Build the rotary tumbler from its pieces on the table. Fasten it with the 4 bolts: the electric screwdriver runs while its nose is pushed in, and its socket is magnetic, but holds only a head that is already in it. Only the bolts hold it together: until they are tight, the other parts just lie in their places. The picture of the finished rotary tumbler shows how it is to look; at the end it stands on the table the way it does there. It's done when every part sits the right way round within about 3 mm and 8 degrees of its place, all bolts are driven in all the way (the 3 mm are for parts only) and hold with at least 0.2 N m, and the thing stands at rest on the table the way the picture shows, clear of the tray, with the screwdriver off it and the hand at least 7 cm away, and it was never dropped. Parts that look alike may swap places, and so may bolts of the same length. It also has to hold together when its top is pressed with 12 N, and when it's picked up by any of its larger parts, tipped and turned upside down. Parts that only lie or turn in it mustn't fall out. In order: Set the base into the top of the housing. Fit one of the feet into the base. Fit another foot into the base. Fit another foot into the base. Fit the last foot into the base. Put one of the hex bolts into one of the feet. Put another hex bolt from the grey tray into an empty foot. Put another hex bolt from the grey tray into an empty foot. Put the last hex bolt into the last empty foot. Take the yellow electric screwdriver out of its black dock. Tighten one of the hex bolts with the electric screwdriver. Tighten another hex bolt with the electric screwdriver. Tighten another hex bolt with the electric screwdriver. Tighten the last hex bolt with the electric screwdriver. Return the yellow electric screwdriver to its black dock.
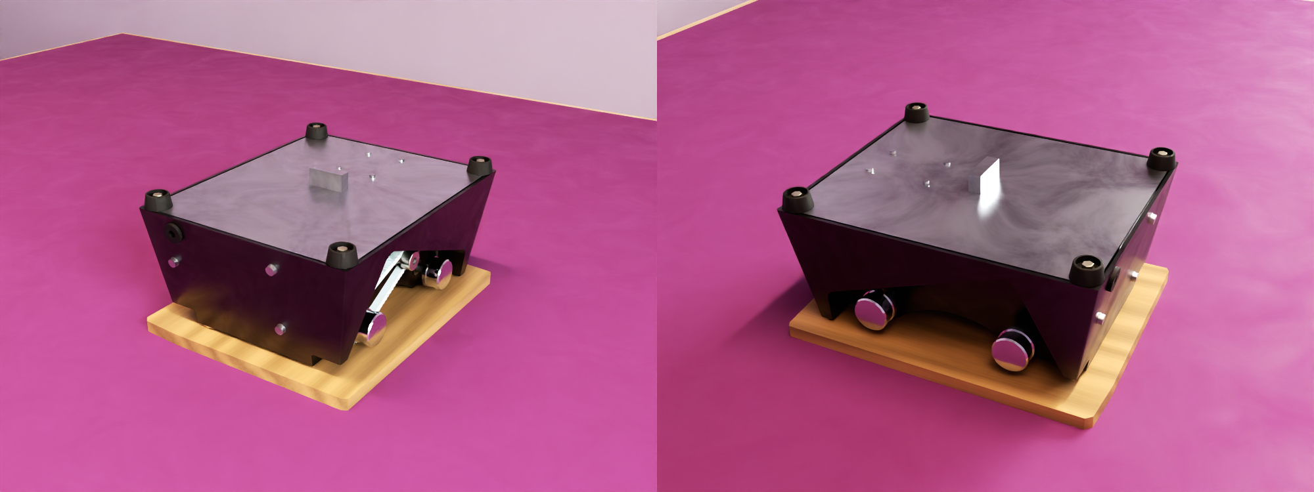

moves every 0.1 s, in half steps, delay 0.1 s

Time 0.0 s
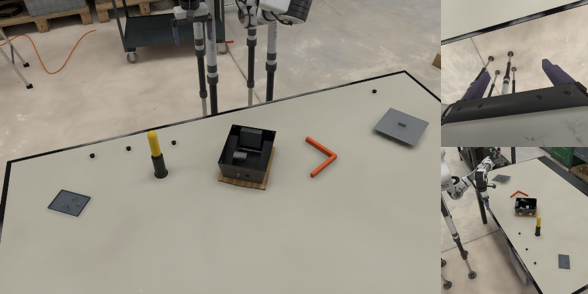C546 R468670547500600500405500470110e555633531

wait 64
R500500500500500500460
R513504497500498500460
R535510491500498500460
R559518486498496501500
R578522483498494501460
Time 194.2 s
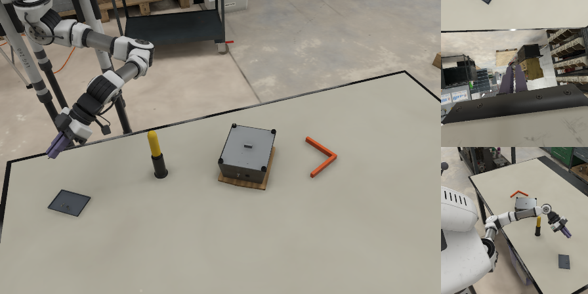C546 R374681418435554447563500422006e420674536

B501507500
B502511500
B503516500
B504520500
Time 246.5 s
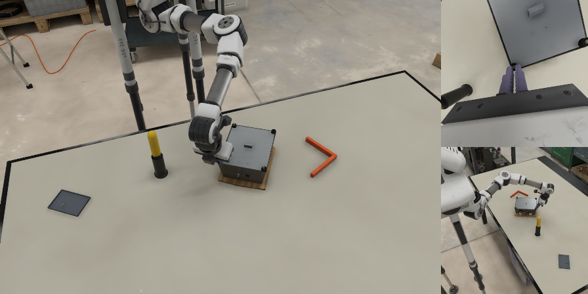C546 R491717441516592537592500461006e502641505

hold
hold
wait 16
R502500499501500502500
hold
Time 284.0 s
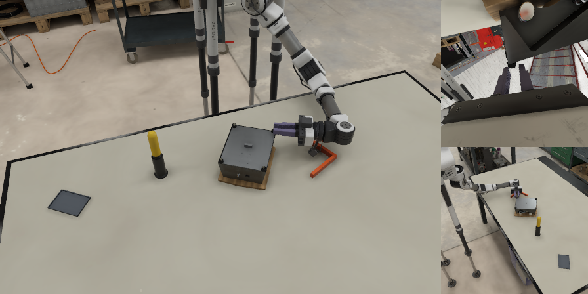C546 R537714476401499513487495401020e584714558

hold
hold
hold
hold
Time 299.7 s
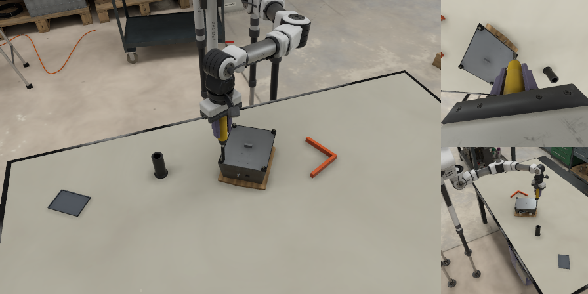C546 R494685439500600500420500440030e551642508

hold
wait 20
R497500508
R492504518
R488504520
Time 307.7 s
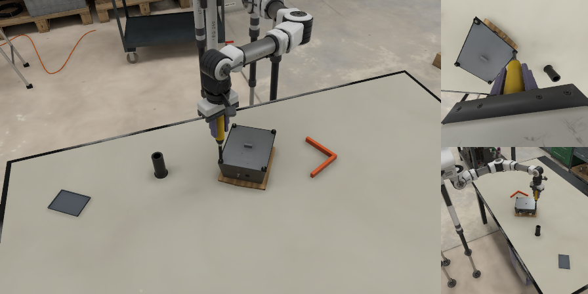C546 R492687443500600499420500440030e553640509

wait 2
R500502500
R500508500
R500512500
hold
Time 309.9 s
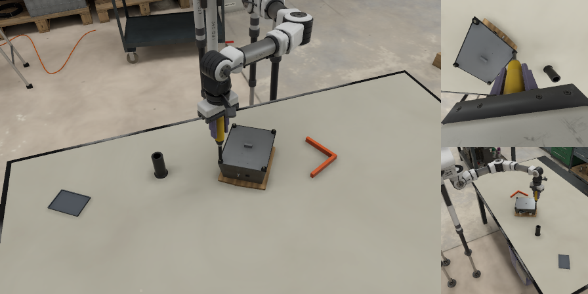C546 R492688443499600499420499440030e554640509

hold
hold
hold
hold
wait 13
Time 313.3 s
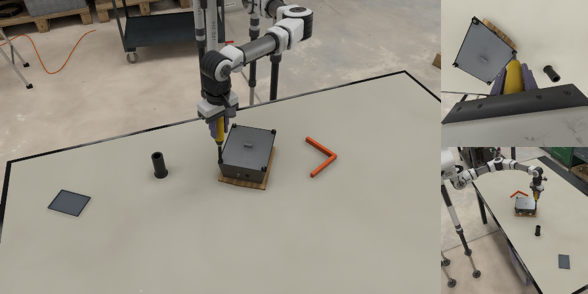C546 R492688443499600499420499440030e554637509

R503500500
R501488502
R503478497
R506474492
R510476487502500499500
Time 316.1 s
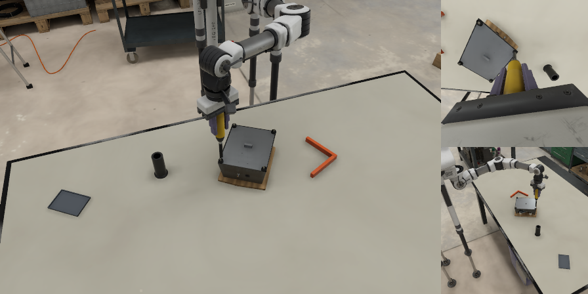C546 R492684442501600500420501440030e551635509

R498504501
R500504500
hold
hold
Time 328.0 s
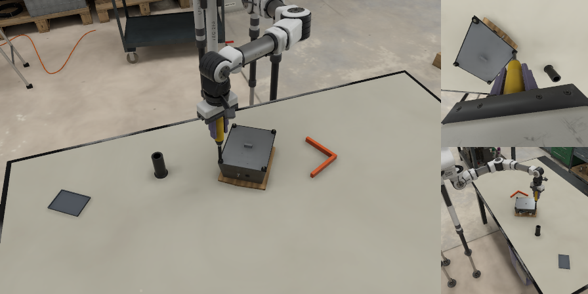C546 R492688443500600501420500440030e552637509

hold
R503512497
hold
hold
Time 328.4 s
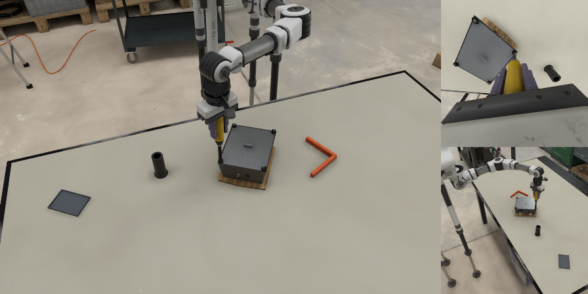C546 R492688443500600501420500440030e552636509

hold
hold
hold
hold
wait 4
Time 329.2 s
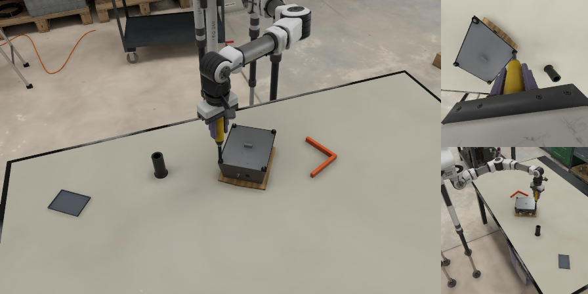C546 R492688443500600501420500440030e552636509

R502506499
R502494499
R503482497
R506476495
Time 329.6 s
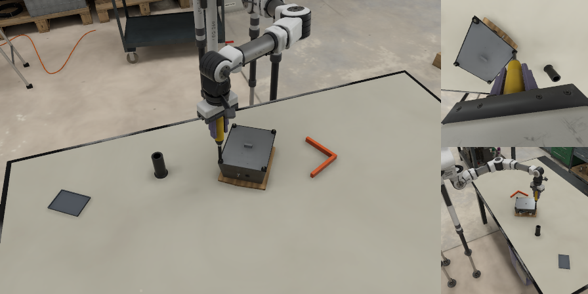C546 R492687443500600501420500440030e552636509

R506472492499500498500
R511482488
R511492485
R508500491
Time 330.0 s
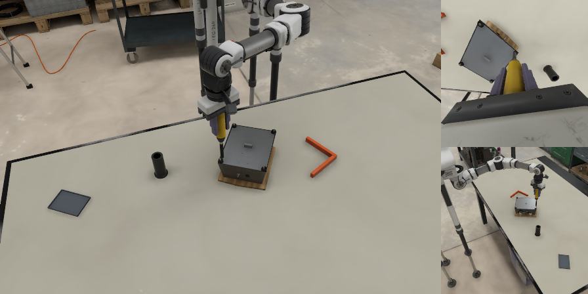C546 R493683441501600500420501439030e551634509

hold
R500498500497498500500
hold
R500498500500500500500
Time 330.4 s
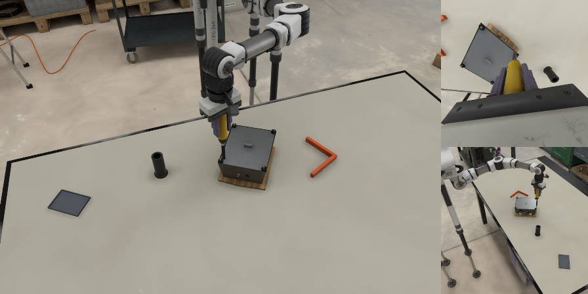C546 R494683440501600500421501439030e551634509

hold
hold
hold
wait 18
R497498505
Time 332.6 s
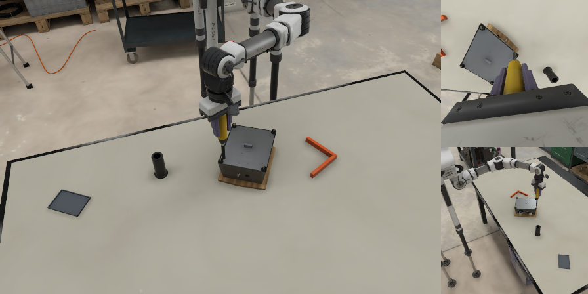C546 R494683440501600500421501439030e551634509

R487498516
R483500523
R487500516
R497502505
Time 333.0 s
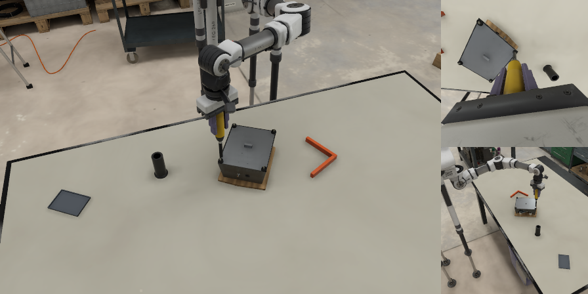C546 R492684443501600499421501439030e552634509

R500504500
R500504500
hold
hold
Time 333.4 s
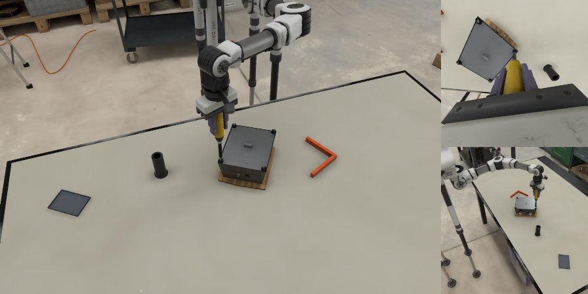C546 R492685443501600500421501439030e552634509

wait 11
R500500500
R499502498
hold
R500502500
hold
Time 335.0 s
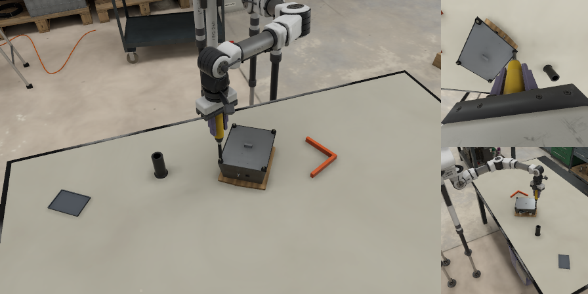C546 R492685443501600500421501439030e552634509

R500502500
R500504500
R500504500
R500502500
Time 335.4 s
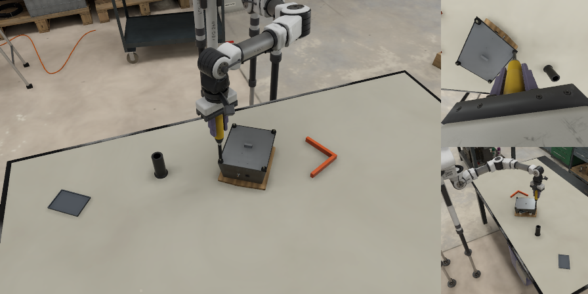C546 R492686443501600500421501439030e552635509

hold
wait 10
R500498503
R498498504
R498500504
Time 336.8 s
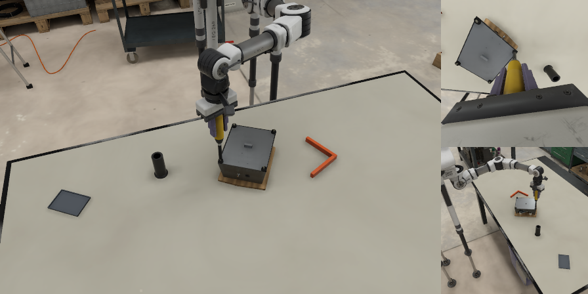C546 R492686443501600500421501439030e552635509

hold
R500502500
R500504500
hold
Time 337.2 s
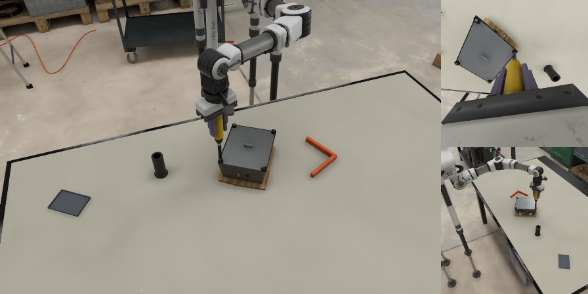C546 R491687443501600500421501439030e552635509

R500502500
hold
hold
hold
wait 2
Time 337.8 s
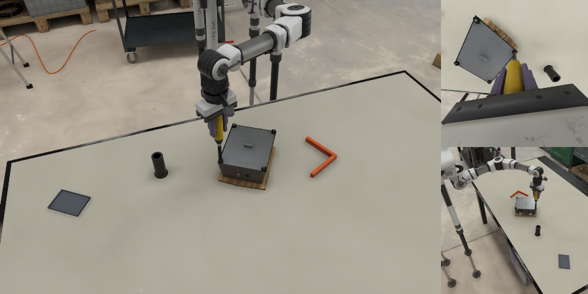C546 R491687443501600500421501439030e552635509

hold
hold
hold
hold
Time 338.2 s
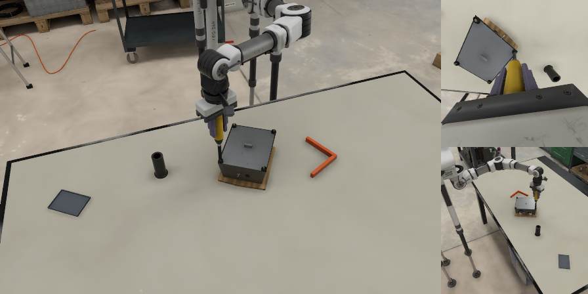C546 R491687443501600499421501439030e552635509

hold
hold
hold
hold
R503498500
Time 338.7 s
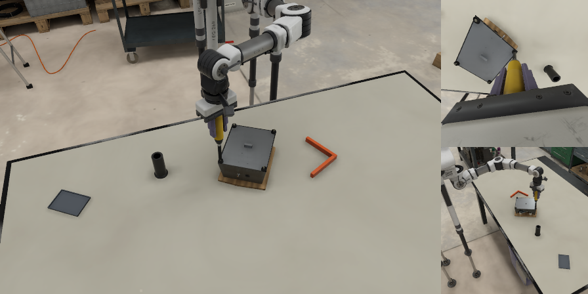C546 R491687443501600499421501439030e552635509

R504498499
hold
R503500497
R502500499
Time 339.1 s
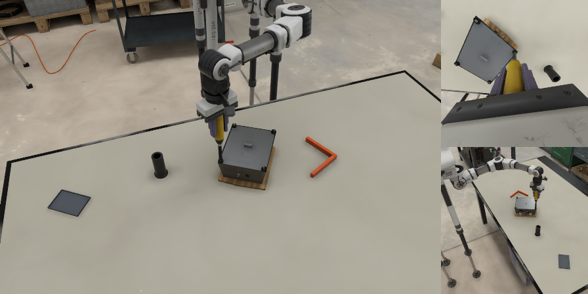C546 R492687443501600500421500439030e553635509

hold
hold
hold
hold
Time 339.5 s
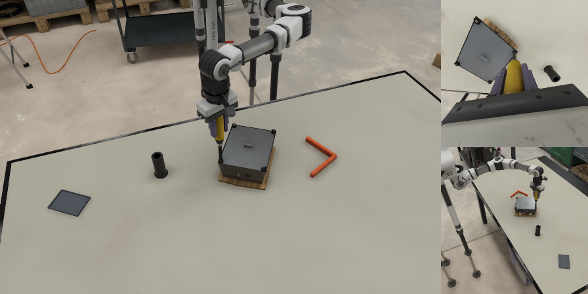C546 R492687443501600500421500439030e552635509

hold
hold
hold
hold
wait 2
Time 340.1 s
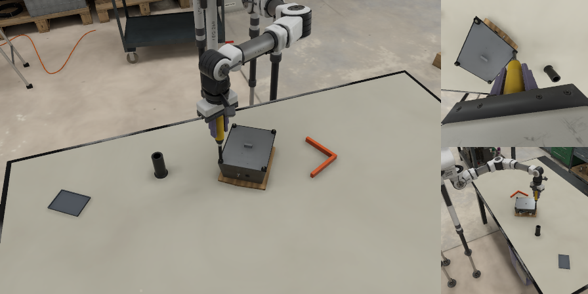C546 R492687443501600500421500439030e552635509

hold
hold
R500506500
R500510500
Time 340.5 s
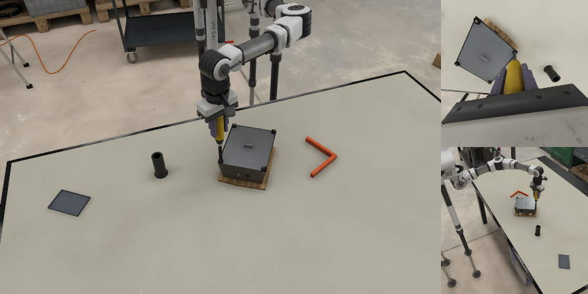C546 R492687443501600500421500439030e552635509

R502512499
R502508499
R502508499
hold
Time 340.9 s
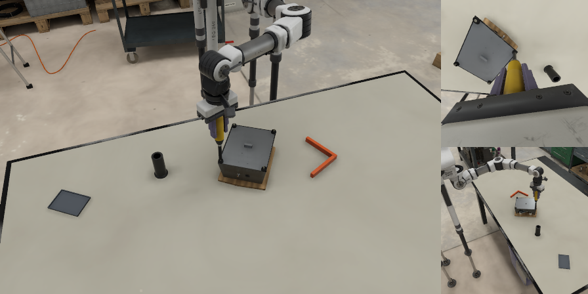C546 R492688443500600500421500439030e552636509

hold
R502510499
hold
hold
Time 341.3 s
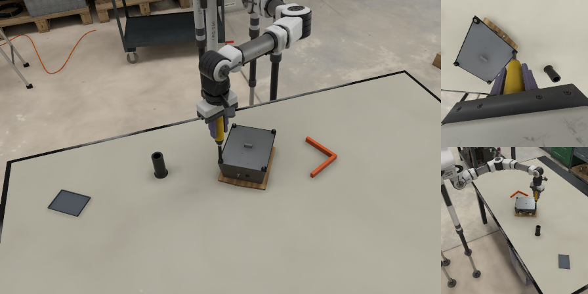C546 R492688443500600500421500439030e552636509

hold
hold
hold
R502510499
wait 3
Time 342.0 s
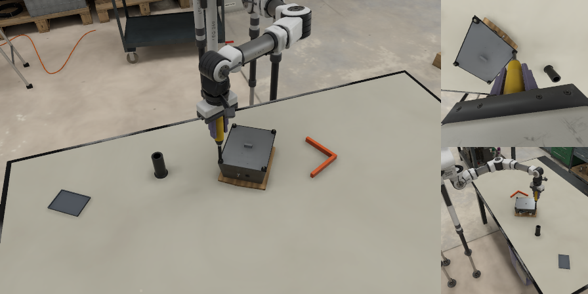C546 R492688443500600500421500439030e552636509

hold
hold
hold
R503510497
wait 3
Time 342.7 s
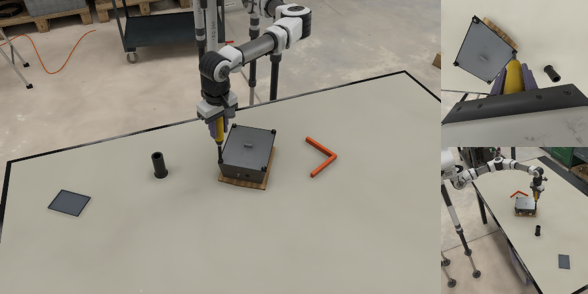C546 R492688443500600500421500439030e552636509

hold
hold
hold
hold
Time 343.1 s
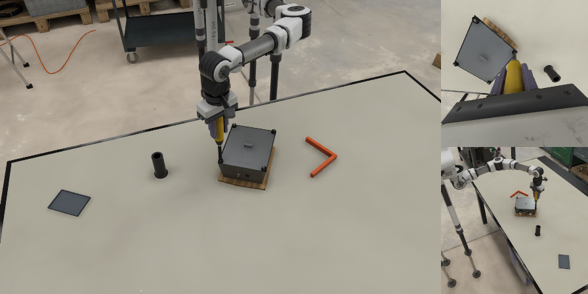C546 R492688443500600500421500439030e552636509

hold
hold
hold
hold
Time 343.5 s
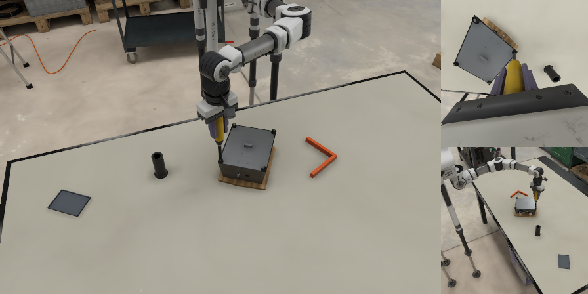C546 R492688443500600500421500439030e552636509

hold
hold
hold
hold
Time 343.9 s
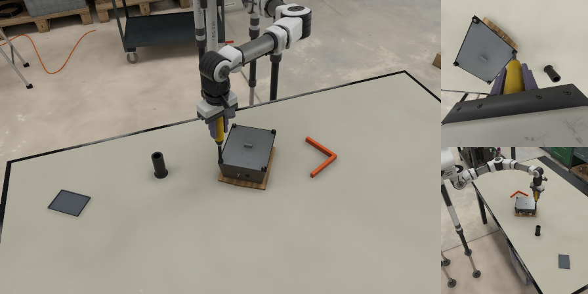C546 R492688443500600500421500439030e552636509

hold
hold
hold
hold
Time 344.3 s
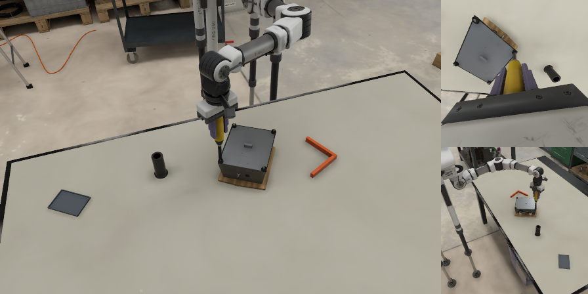C546 R492688443500600500421500439030e552636509

hold
hold
hold
hold
hold
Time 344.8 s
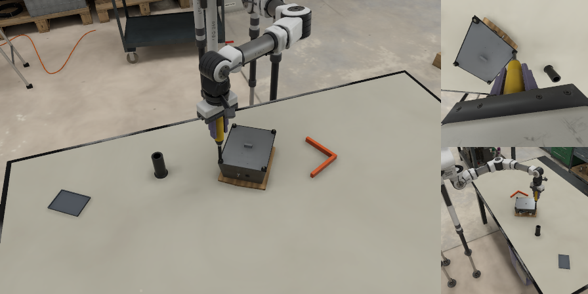C546 R492688443500600500421500439030e552636509

hold
R503504500
R503492500
R506480498
R509474492
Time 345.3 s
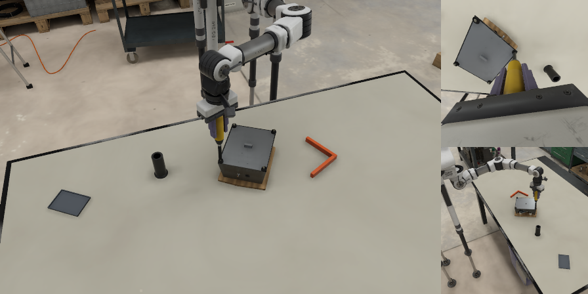C546 R492687443500600500421500439030e553636509

R509472489
R511482485
R511494488
hold
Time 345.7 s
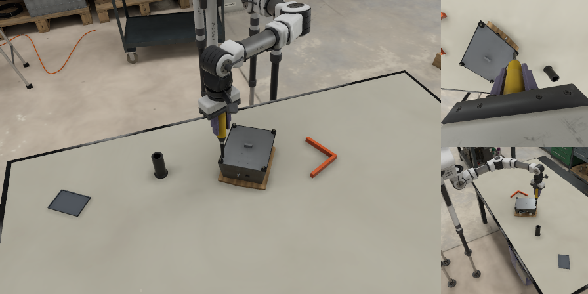C546 R494683441501600500421501439030e552634509

R502500499
hold
hold
hold
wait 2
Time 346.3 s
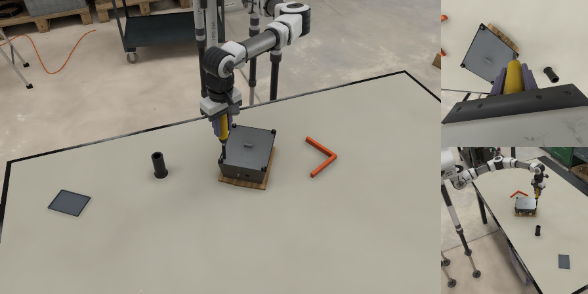C546 R495683440501600500421501439030e551634509

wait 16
R492498507
R482498518
R479500521
hold
R497502503
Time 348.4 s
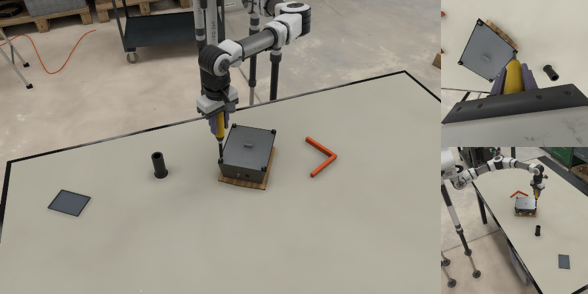C546 R492684443501600499421501439030e552633509

R500504500
R500504500
hold
hold
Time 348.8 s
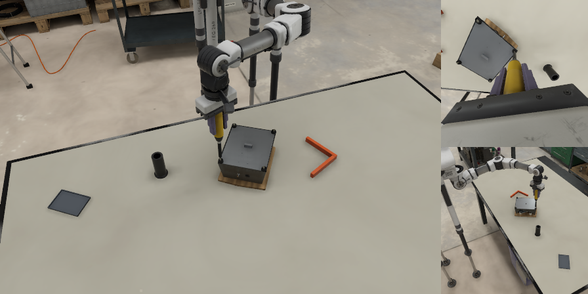C546 R492684443501600500421501439030e552634509

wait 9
R500500500
R500502500
hold
R500502500
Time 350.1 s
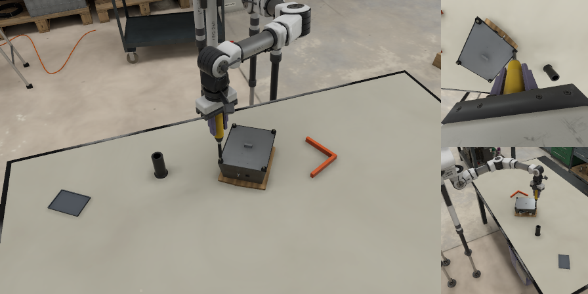C546 R492685443501600500421501439030e552634509

hold
R500502500
R500504500
R501504502
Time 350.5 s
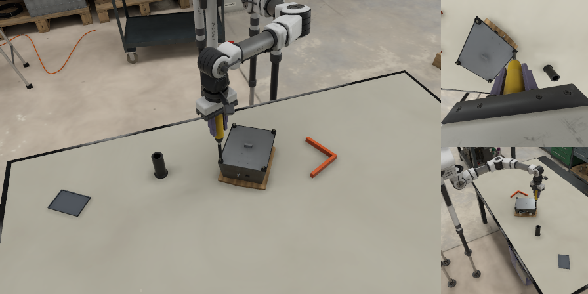C546 R492686443501600500421501439030e552634509

R501504502
R500500500
hold
hold
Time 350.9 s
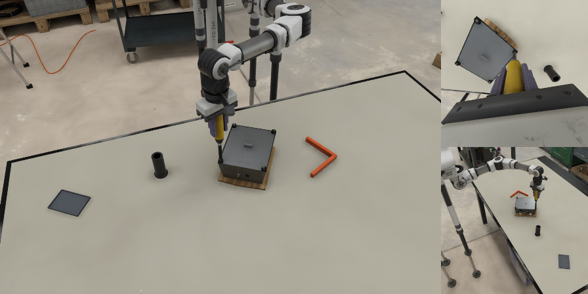C546 R492686443501600500421501439030e552635509

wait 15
R498498501
hold
R498500501
R500502500
R500504500
R501504502
